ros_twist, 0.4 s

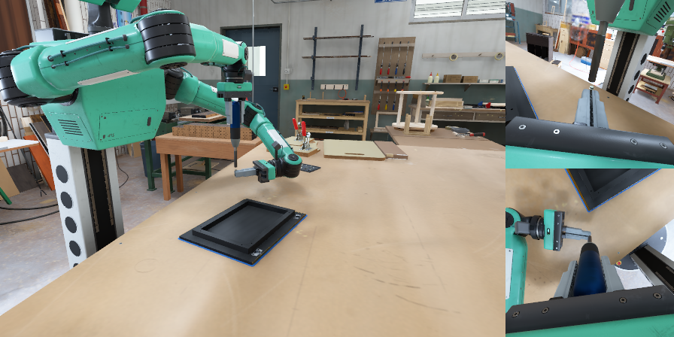R 408 199 269, 0 0 -100, -42 -91 0, 35. L 413 207 79, -71 -71 -5, -71 71 0, 2. Base. Camera 913 -687 391, -43 86 -28, 90 44 0

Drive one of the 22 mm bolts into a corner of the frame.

right_twist: {linear: {x: -0.003, y: 0.002, z: -0.019}, angular: {x: 0.00, y: 0.00, z: 0.00}}
right_gripper: {position: 0.000}
left_twist: {linear: {x: 0.000, y: 0.000, z: 0.000}, angular: {x: 0.00, y: 0.00, z: 0.00}}
left_gripper: {position: 0.000}
cmd_vel: {linear: {x: 0.000, y: 0.000}, angular: {z: 0.000}}
